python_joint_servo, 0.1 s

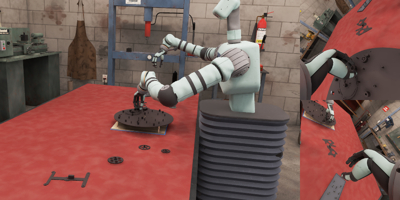R joints 31 81 0 72 137 -100 -21, 489 -527 232, 0 0 -100, 72 70 0, 27, tips 13 20 105, 20 59 106, 5 59 105. L joints 63 30 -56 94 67 -75 47, 518 -20 62, -2 1 -100, -71 71 2, 15, tips 13 -26 105, 20 -54 105, 6 -53 105. Torso joints 213. Base. Camera 241 1485 501, 14 -96 -25, -99 -16 5
right.servo_j([0.535, 1.421, -0.006, 1.250, 2.386, -1.746, -0.362])
right.gripper.move(0.027)
right.move_thumb(0.013, 0.020, 0.105)
right.move_index(0.020, 0.059, 0.106)
right.move_middle(0.005, 0.059, 0.105)
left.servo_j([1.093, 0.516, -0.983, 1.642, 1.174, -1.314, 0.815])
left.gripper.move(0.015)
left.move_thumb(0.013, -0.026, 0.105)
left.move_index(0.020, -0.054, 0.105)
left.move_middle(0.006, -0.053, 0.105)
torso.move(0.213)
base.move(0.000, 0.000, 0.000)

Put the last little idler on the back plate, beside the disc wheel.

left.servo_j([1.087, 0.513, -0.982, 1.641, 1.164, -1.307, 0.822])
left.gripper.move(0.012)
left.move_thumb(0.013, -0.029, 0.105)
left.move_index(0.020, -0.053, 0.105)
left.move_middle(0.006, -0.052, 0.105)
